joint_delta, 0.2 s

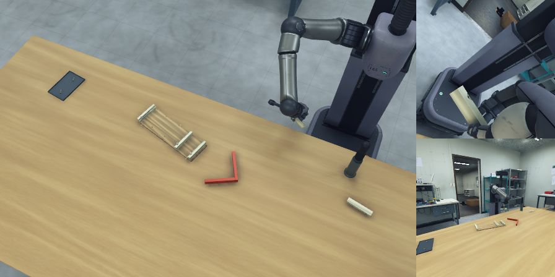R joints 127 47 25 97 -38 -81 -141, 380 -242 54, 1 0 -100, -93 37 -1, 10, tips 13 28 105, 17 51 105, 3 49 105, -10 47 102. Torso joints 681. Base. Camera 1472 -120 1552, -48 -23 -85, -43 90 -1

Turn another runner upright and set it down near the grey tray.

R496494500500492493486490t499511497i501493498m500498499r500498500
